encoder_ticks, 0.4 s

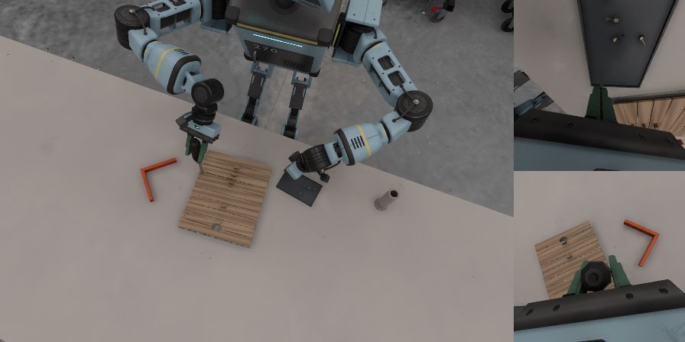R joints 136 31 -102 104 -112 79 -94, 608 -143 950, 54 -10 -84, -18 -98 0, 35. L joints 122 42 -108 99 110 -64 -71, 489 159 798, -19 -32 -93, 87 -49 0, 2. Torso joints 352. Base. Camera 1010 138 1811, -42 -8 -90, -28 96 5
3598,2405,884,3227,777,2943,976,35,3441,2530,821,3172,3300,1315,1243,2,352,0,0,2048

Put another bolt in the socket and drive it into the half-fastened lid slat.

3597,2406,883,3233,774,2943,981,0,3441,2530,821,3172,3300,1315,1243,0,352,0,0,2048
